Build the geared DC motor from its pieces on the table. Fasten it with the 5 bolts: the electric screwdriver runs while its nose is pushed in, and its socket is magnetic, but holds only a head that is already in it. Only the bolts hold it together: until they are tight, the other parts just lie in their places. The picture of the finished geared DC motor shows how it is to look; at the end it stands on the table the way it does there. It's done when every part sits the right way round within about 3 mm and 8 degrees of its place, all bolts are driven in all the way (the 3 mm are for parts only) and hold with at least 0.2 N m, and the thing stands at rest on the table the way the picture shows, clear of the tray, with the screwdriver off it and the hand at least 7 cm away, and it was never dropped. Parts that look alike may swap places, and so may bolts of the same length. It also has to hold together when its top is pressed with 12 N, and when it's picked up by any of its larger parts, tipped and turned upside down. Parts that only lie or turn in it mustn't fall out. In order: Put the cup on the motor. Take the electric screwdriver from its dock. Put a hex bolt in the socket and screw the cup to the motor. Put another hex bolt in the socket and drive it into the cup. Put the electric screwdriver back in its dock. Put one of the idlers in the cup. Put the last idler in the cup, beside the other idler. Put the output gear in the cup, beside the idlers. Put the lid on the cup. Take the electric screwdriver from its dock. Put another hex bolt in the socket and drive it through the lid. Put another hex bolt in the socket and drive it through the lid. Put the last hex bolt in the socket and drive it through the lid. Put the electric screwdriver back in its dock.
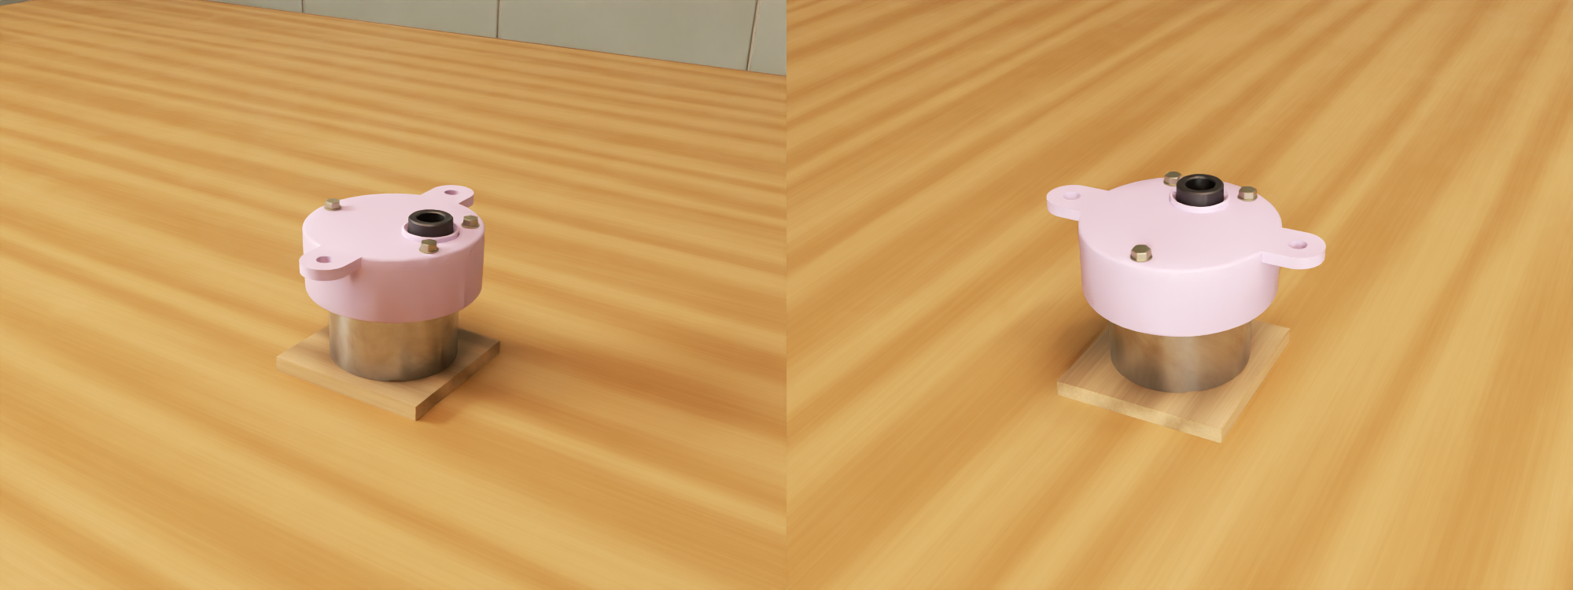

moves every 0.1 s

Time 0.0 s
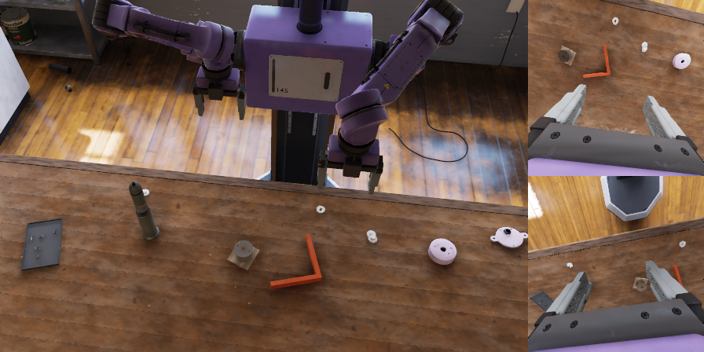C552 R471722474501600497599498488094e403679521 L542708407499600503599502489094e589653476

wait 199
R500499500 L500499500
R500493500e500493500 L500493500e500493500
R500485500e500485500 L500485500e500485500
R500476500e500475500 L500476500e500475500
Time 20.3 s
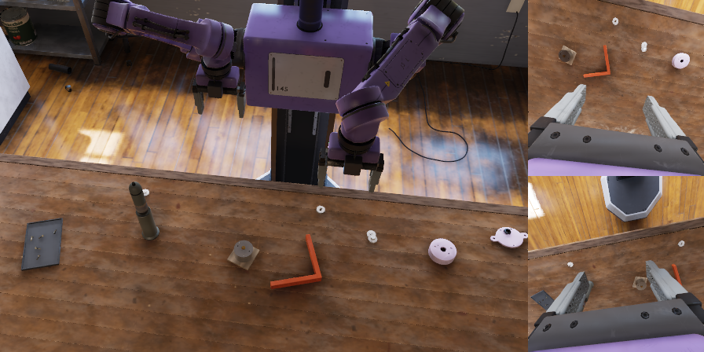C552 R471719473501600498599498488094e403678521 L542705407499600504599502489094e589651476

R500472501e500471500 L500472501e500471500
R500473501e500472500 L500473501e500472500
R500480500 L500480500
hold
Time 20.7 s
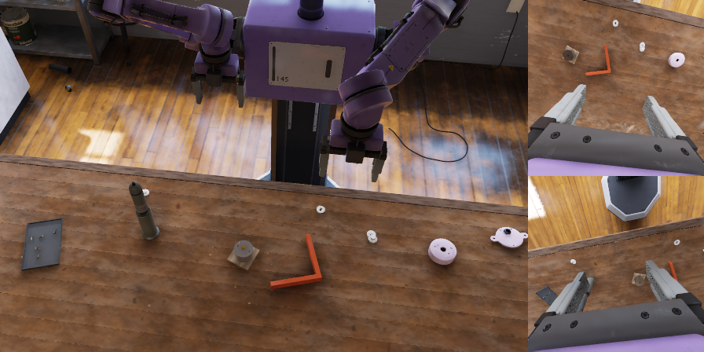C552 R471711474501600497599498488094e403669521 L542697407499600503599502489094e589642476

hold
hold
hold
hold
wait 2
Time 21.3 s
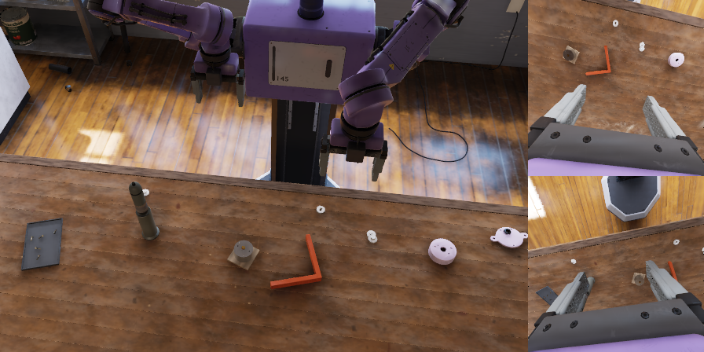C552 R471710473501600497599498488094e403668521 L542697407499600504599502489094e589642476

hold
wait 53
L501500500500500500492
L504504500
L508509500
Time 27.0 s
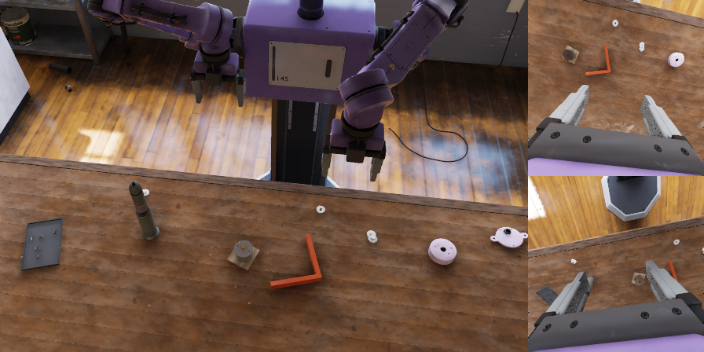C552 R471710473501600497599498488094e403668521 L542697407499600503599502489086e589642476

L515519501
L523528501
L531537501
L537544500
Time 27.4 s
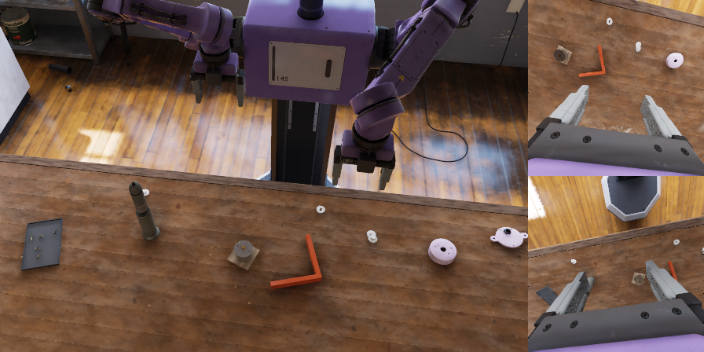C552 R471710473501600497599498488094e403668521 L550706407499600504599502489086e594642477

L541547500
L542549501e532505497
L542549501
L541549501
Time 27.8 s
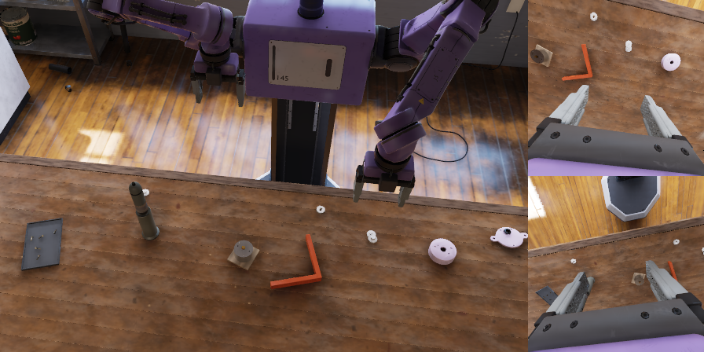C552 R471710473501600497599498488094e403668521 L563722407498600504599502489086e604643476

L542550501
L541550501
L541550501e525515495
L541550501
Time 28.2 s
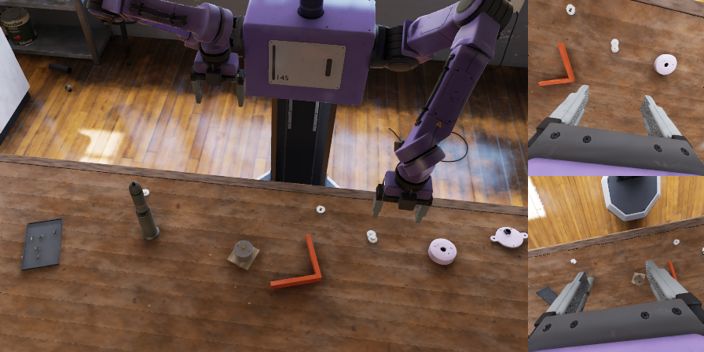C552 R471710473501600497599498488094e403668521 L576738407498600504599502489086e612647474

L542550501
L542550501
L541549501e522520492
L541549501
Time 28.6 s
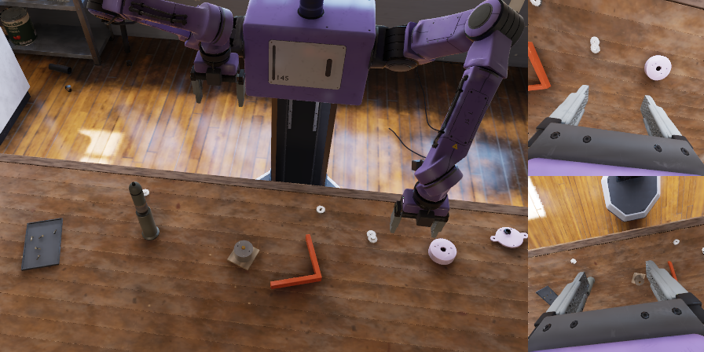C552 R471710473501600497599498488094e403668521 L590754408498600504599502489086e619653472

L542548501
L543546500
L546541501
L548535501e523523500
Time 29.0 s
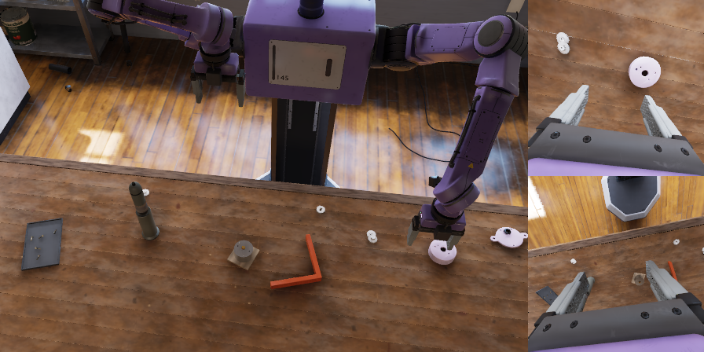C552 R471710473501600497599498488094e403668521 L604769408498600504599502489086e626661469

L545528501
L538522500
L526516500
L515511500
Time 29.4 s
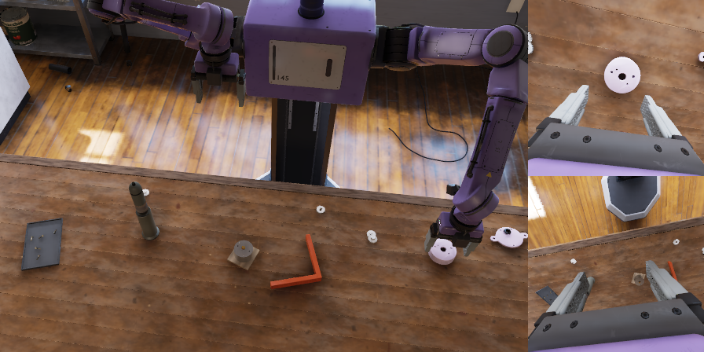C552 R471710473501600497599498488094e403668521 L616776408498600504599502489086e632667470

hold
L502502500
hold
hold
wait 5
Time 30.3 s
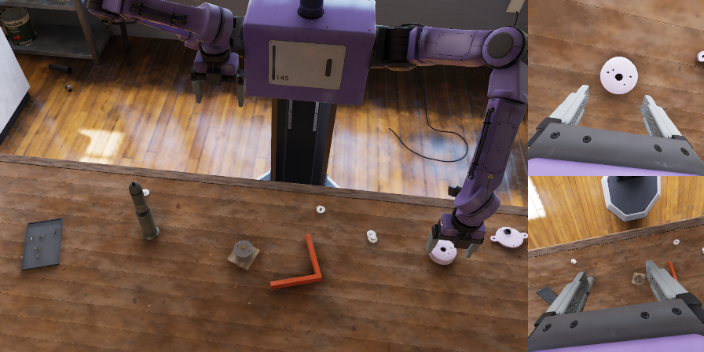C552 R471710473501600497599498488094e403668521 L617777408499600504599502489086e632668470

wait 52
L501501501
L501503503499499499500
L501507507498498499500
L501512512497498499500
L502517515497497499500
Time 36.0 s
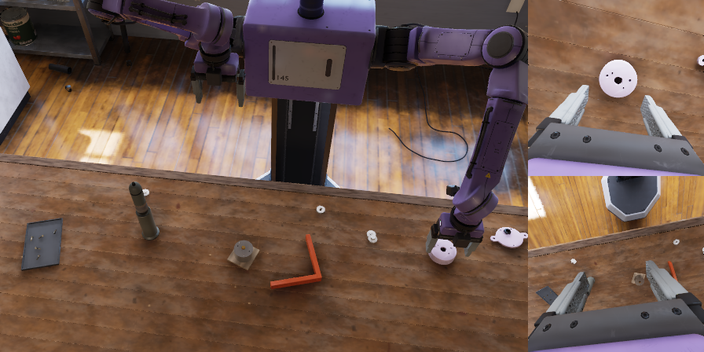C552 R471710473501600497599498488094e403668521 L617779410499600502600501491086e632667470

L502521515497497499500e500501499
L502522511
L501521507499499499500
L501517503
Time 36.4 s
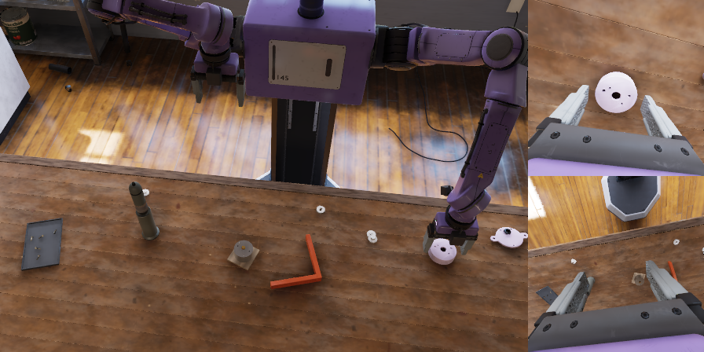C552 R471710473501600497599499488094e403668521 L618786414500600499600500493086e632668469

L500512501
L500507500
hold
hold
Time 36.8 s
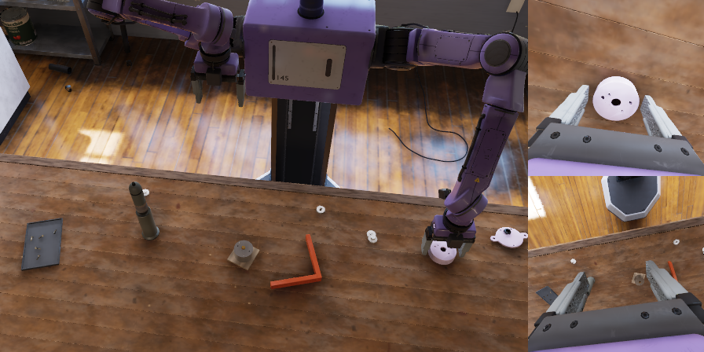C552 R471710473501600497599498488094e403668521 L618789414501600499600499493086e631669468

hold
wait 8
L500500500499500500494
hold
L500500500500500500494
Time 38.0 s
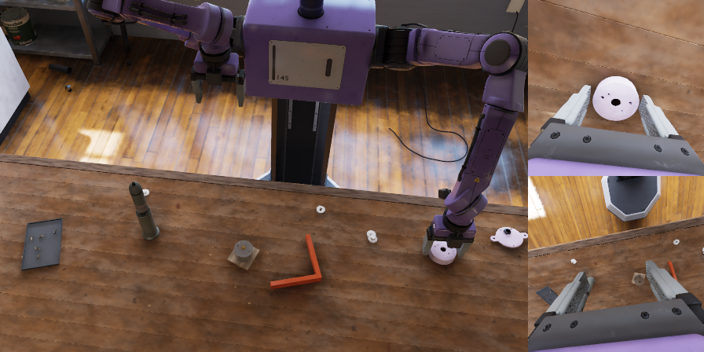C552 R471710473501600497599498488094e403668521 L618789414501600499600499493075e631669468

hold
L500500500500500500494
hold
L500500500500500500494
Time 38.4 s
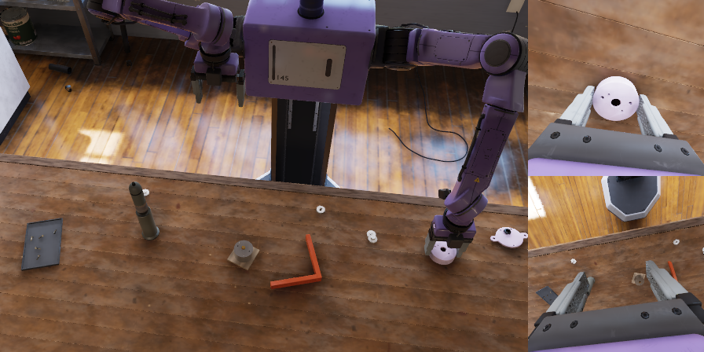C552 R471710473501600497599498488094e403668521 L618789414501600499600499493068e631669468

hold
hold
hold
L500500500500500500494
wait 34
R500500496498500500500
R500500488495501500500
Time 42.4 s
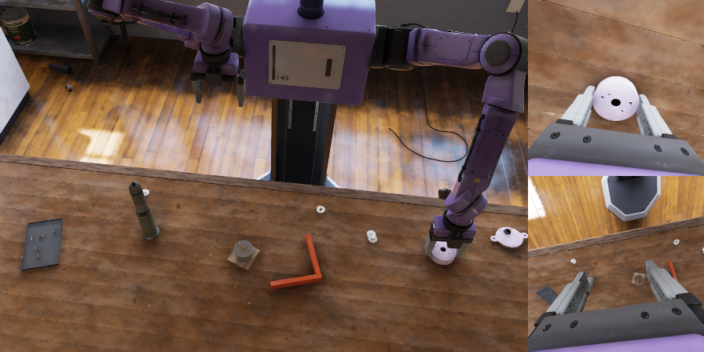C552 R471710473501600497599498488094e403668521 L618789414501600499600499493068e631669468

R500500478490502499500
R500499468486502499500
R500498458481503498500
R501494449477503497500
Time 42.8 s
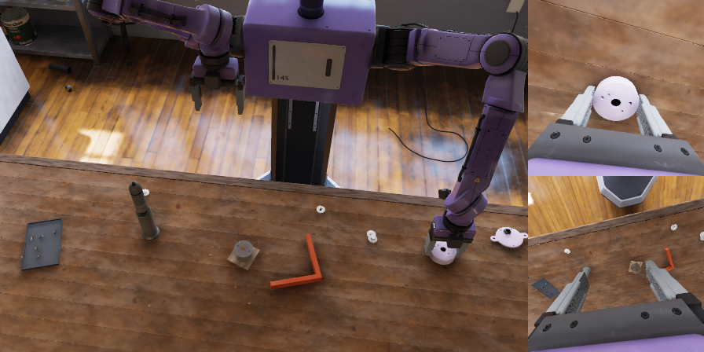C552 R471710464502599484599496487094e403668520 L618789414501600499600499493068e631669468

R501490441472503496500
R502483434468503495500
R503477429465502494500
R506468426462500493500
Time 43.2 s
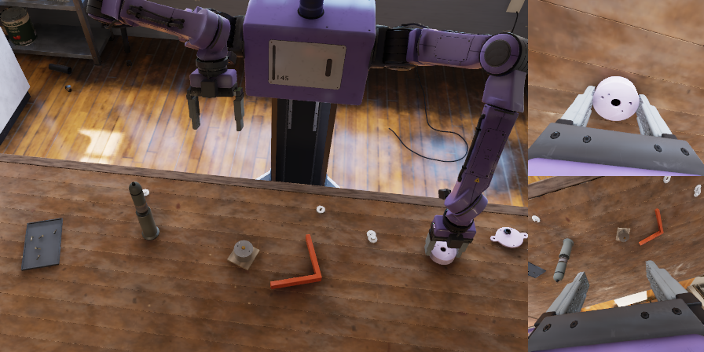C552 R471706444505589454598487486094e403669519 L618789414501600499600499493068e631669468

R508460425459498491500
R511451428458495490500
R515445434457492489500e498507495
R520439443457488489500
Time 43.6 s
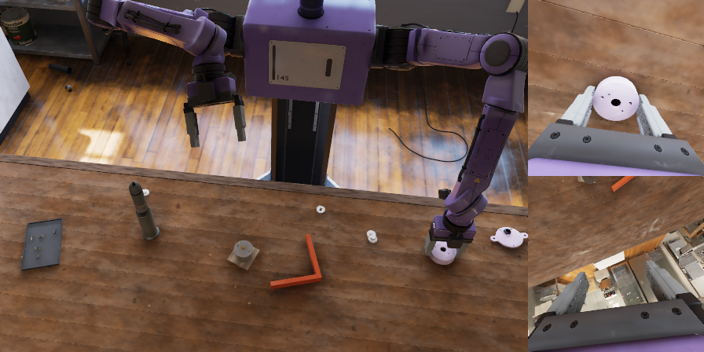C552 R475691420515559421596473498094e403671516 L618789414501600499600499493068e631669468

R526437454457484490500
R531437468458480491500e498508494
R535441481461476492500
R539448495464471495500e498508495
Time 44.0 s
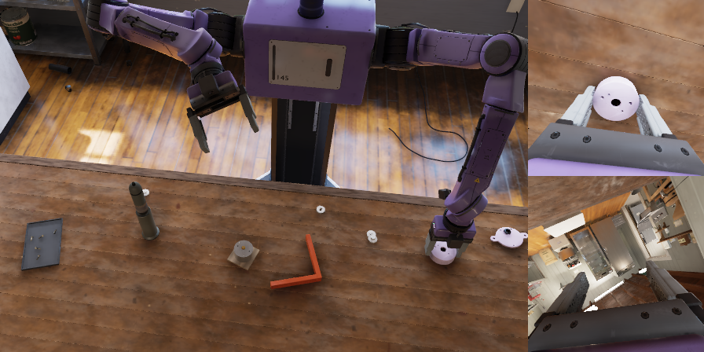C552 R484670407536517408591470530094e402673514 L618789414501600499600499493068e631669467

R542459508469468498500e498509495
R542472519473465501500e498509496
R540486528478464505500
R535501534483463509500e497511495
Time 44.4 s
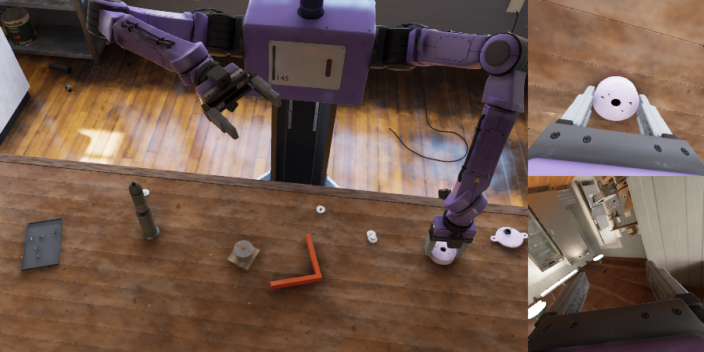C552 R498659411566490426573485567094e402675512 L618789414501600499600499493068e631669468

R528515537489464513500e497510496
R520530537494466517500e497510496
R511542535498469521500e498509497
R502551531501473525500e498508497
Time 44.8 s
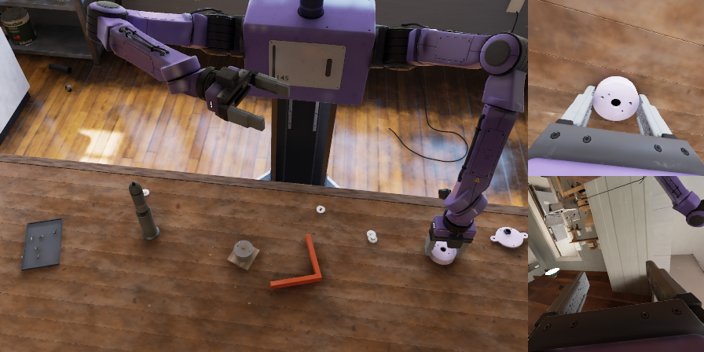C552 R506666423590497457543502590094e401678511 L618789414501600499600499493068e631669468

R493557526504477527500e498507497
R485561522507482529500e499506497
R477562517508486530500e499506498
R472560513508489530500
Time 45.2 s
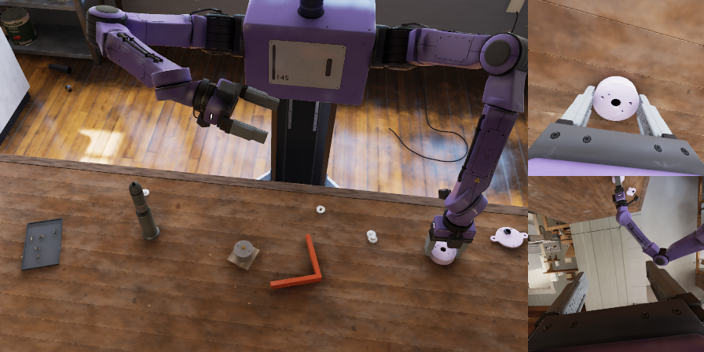C552 R503685431594527478520507598094e400681511 L618789414501600499600499493068e631669468

R468555509508492529500e500504498
R467550506508495527500
R467544504507497524500e499505498
R469536503506499521500
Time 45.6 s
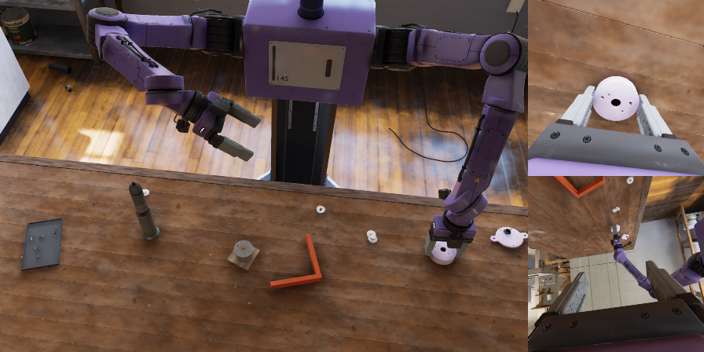C552 R493702434583555488512503599094e400682510 L618789414501600499600499493068e631670468

R474529502505499517500
R479520501504500513500e500502499
R486513500502500509500
R492507500
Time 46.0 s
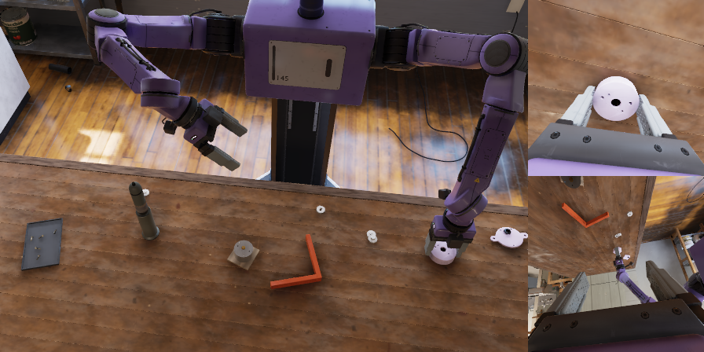C552 R486710434573568492511500599094e400683510 L618789414501600499600499493068e631670468

hold
hold
hold
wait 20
R501501500500500500492 L500499500
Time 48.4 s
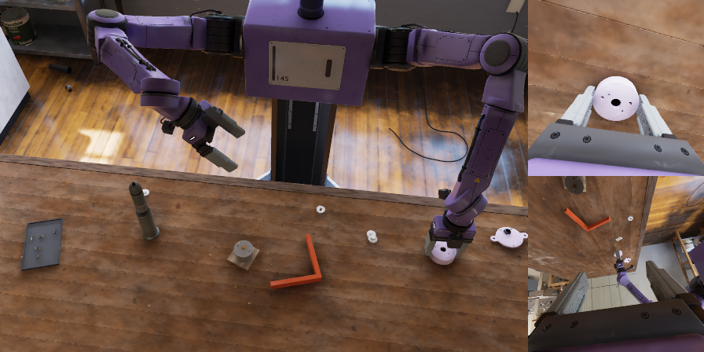C552 R485711434572569491511501599094e400683510 L618789414501600499600499493068e631670468

R502505500499499497500 L500496500
R505512499498499494500 L500491500
R509522499495497488500 L496482501500501502500
R514533498493496482500 L490474502501503505500
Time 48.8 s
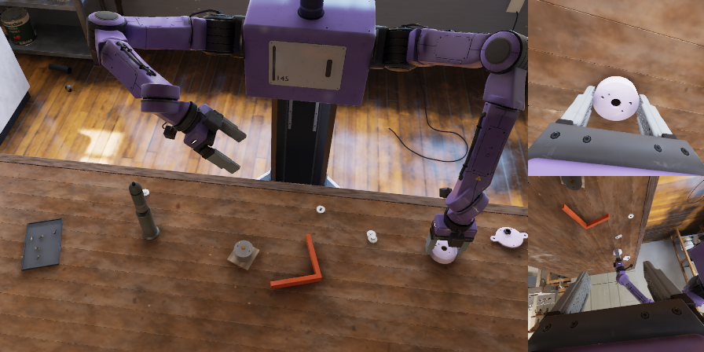C552 R486714434575565491510502599086e399685510 L618787414500600499600499493068e632668469

R518543498490495476500 L480464504502506511500e523496525
R521550498488495472500 L470459505502509516500
R522553498487496470500 L460458507502512522500
R523554498486497470500 L452462509502514526500
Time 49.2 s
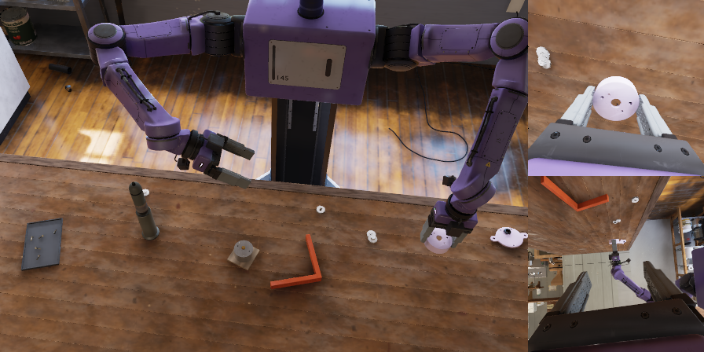C552 R493728433591540491505512599086e398696510 L609775415486599501598514485068e639667478

R522553498487498470500 L444467510501515528500
R522549497487499472500 L439473510500515529500e523530512
R523541497489500477500 L435480511499515529500
R524531497491501482500 L433484512498514530500
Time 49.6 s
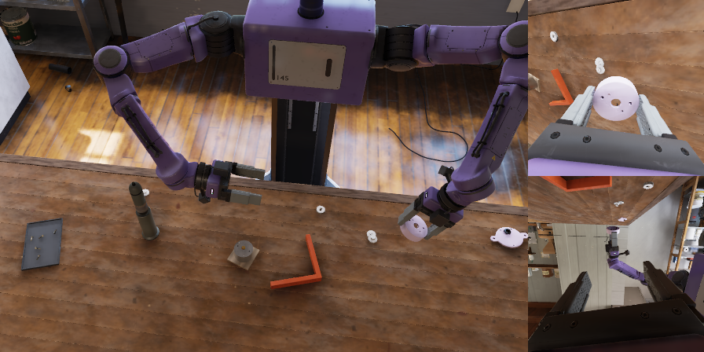C552 R500743433599509490508524597086e400710505 L590766418457590506585543470068e647675482

R525519497495501489500 L432486512497513530500
R523510497 L432487512495512531500
R518503497 L433487512494512531500
R513501498500500499500 L434487512493511531500
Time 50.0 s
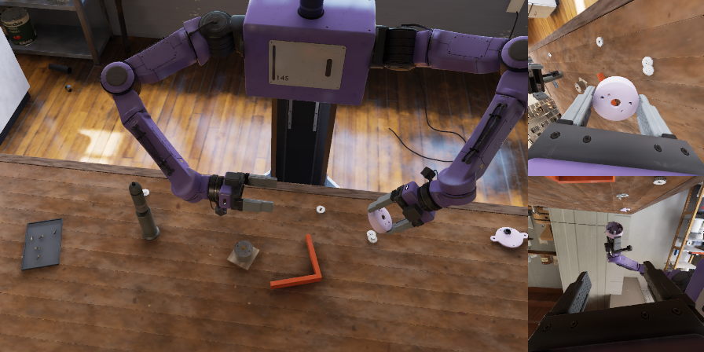C552 R507748432599499489511527596086e403716500 L568762422432572511562565456068e649684480

L435486511493510531500
L435485511492508531500
R501500500 L435485511491507531500
L435485511491506531500
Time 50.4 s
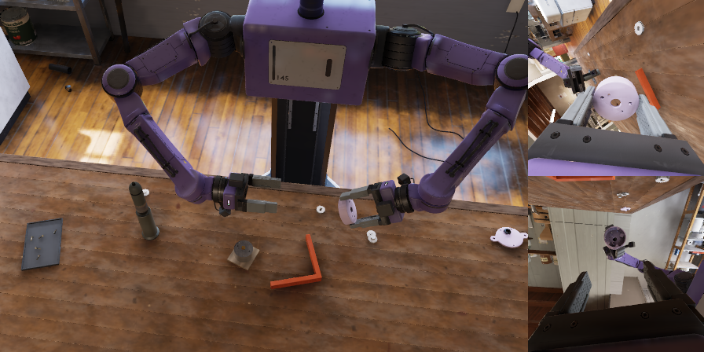C552 R509748431599499489511527596086e404717499 L547757426413547515532577445068e647692474

L436485511490505531500
L438486510491504531500
L441488510491502529500
L446490509492501525500
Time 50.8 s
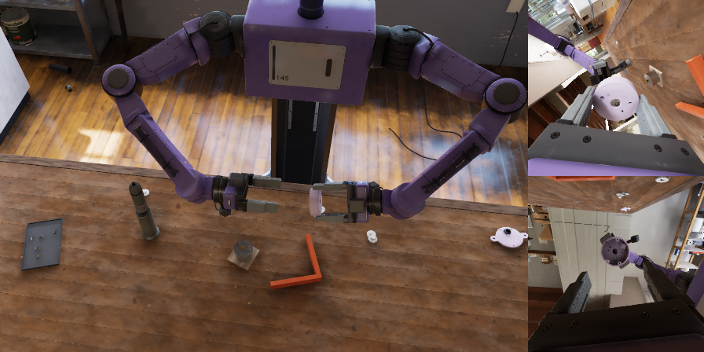C552 R509748431599499489511527596086e404717499 L526752429403517517502577436068e641704466

L454493508494500519500
L463495506496500512500
L474497505498499507500
L483499503
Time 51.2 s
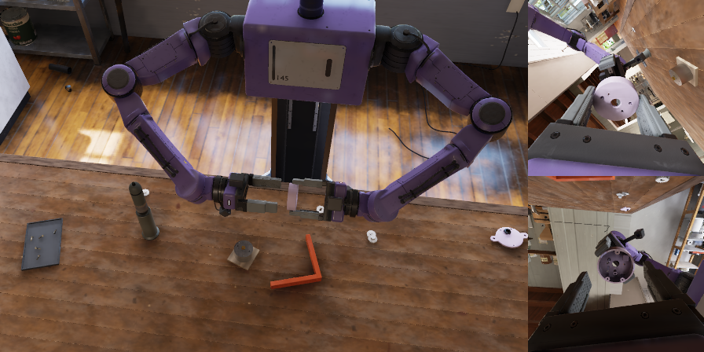C552 R509748431599499489511527596086e404717499 L513750431401501517489572432068e634713461

hold
hold
L499500500
hold
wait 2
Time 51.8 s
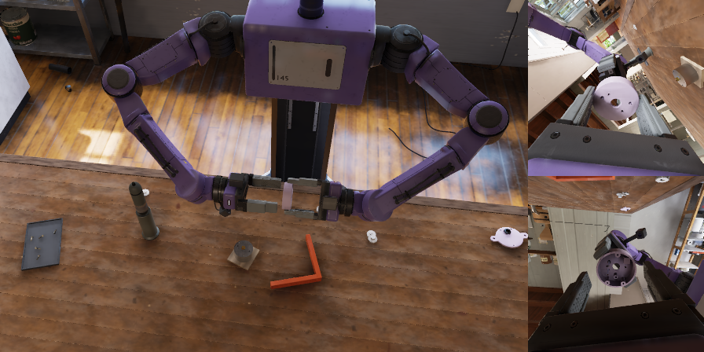C552 R509748431599499489511527596086e404717499 L511750431401500516489572431068e633714461

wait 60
R502500500
R504500500
R508499500499501499500
R511499499
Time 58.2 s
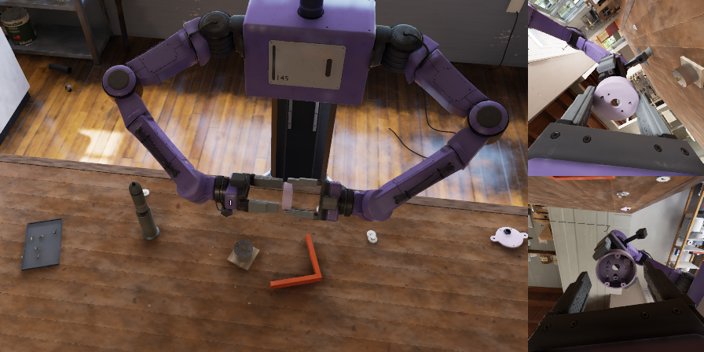C552 R511748431599498489511527596086e405717498 L511750431401500516489572431068e633714461

R513499499
R514500498
R512500498
R510500499
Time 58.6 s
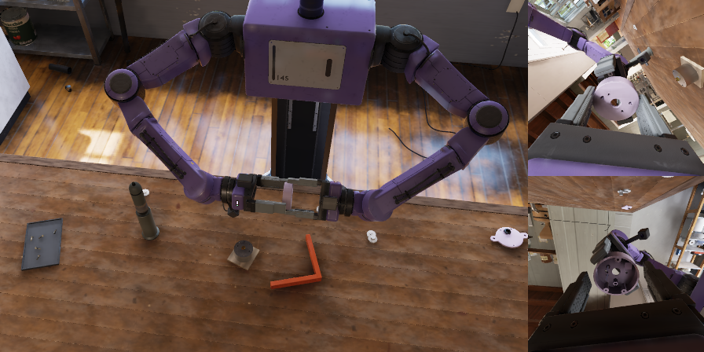C552 R515748431599498488512528595086e406719496 L511750431401500516489572431068e633714461

R506500499
R503500500
hold
R500500500500500500494
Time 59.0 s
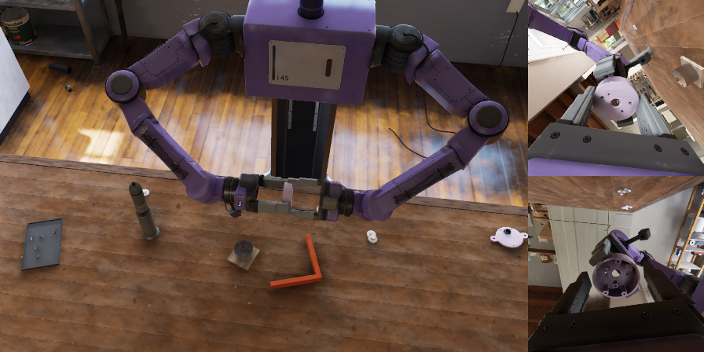C552 R516748431599498488512528595085e407719495 L511750431401500516489572431068e633714461

hold
R500500500500500500494
hold
R500500500500500500494
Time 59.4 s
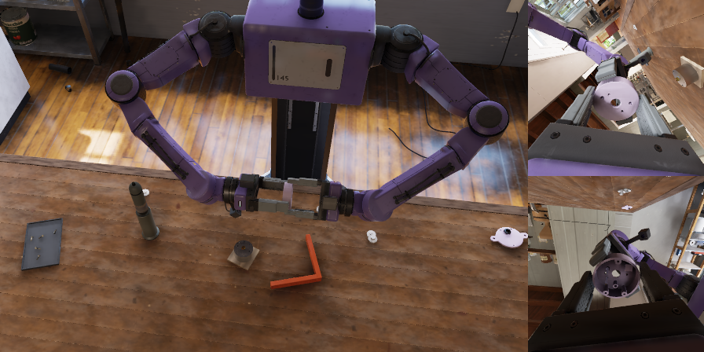C552 R516748431599498488512528595068e407719495 L511750431401500516489572431068e633714461

hold
R500500500500500500494
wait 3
L500500500500501500500
hold
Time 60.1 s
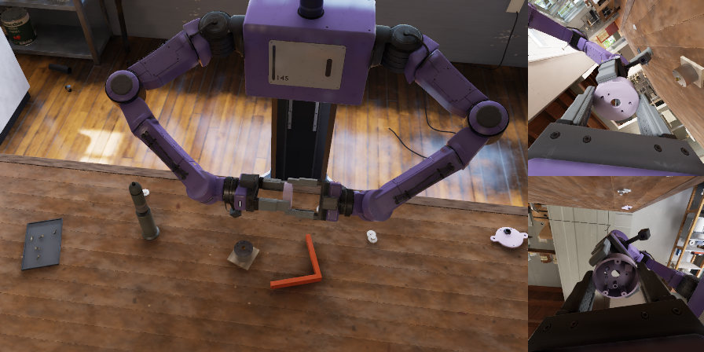C552 R516748431599498488512528595068e407719495 L511750431401500516489572431068e633714461

hold
hold
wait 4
L500499501500500500518
hold
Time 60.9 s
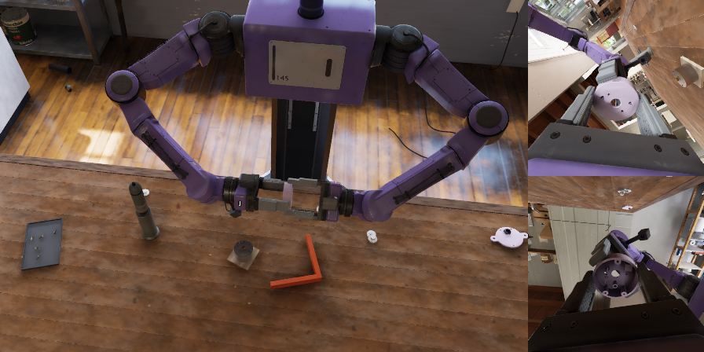C552 R516748431599498488512528595068e407719495 L511750431401500517489572431073e633714461

hold
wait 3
L501500500
L503500500
L508500499
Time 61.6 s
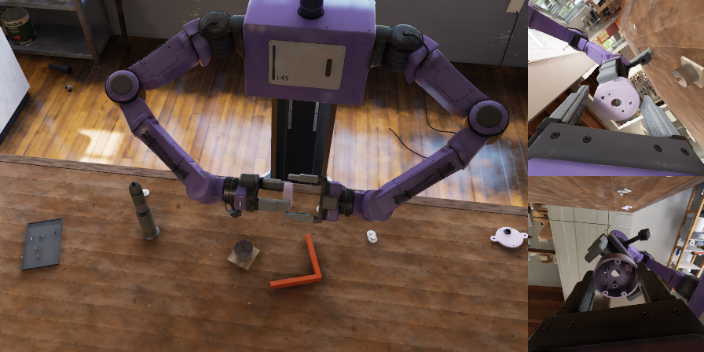C552 R516748431599498488512528595068e407719495 L511749431401500517489572431086e633714461

R499499500 L516500498
R497500500 L526500496
R493500501499500502500 L538500495
R490502501498500505500 L546500494
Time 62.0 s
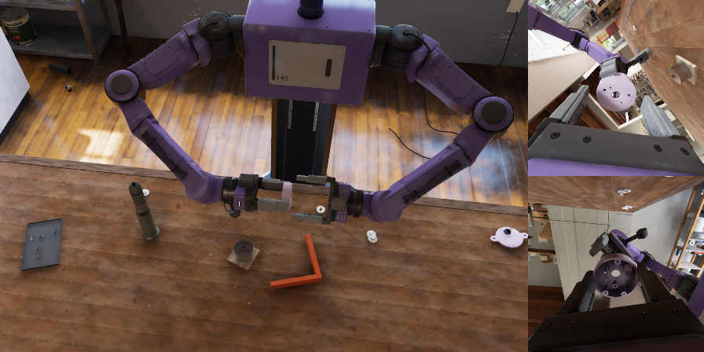C552 R515748431599498488512528595068e406719496 L518749430401500516489572431086e637712464

R486504500495500510500 L549500494
R484507499491499516500 L545499494
R484510497487498523500 L535500495
R485513495483496528500e496471498 L524500497
